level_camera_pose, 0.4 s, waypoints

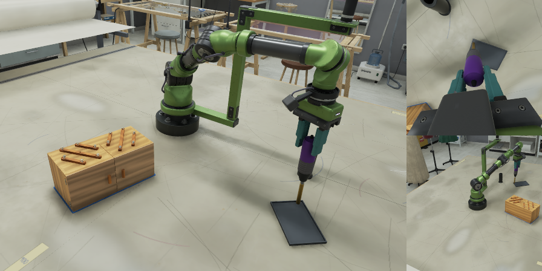R 284 385 636, 4 100 2, 60 0 -80, 37. Camera 1348, 3 51 86, 100 -6 0
R571596409504600502560500420037

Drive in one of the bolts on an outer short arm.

R571597409506600505560500420036
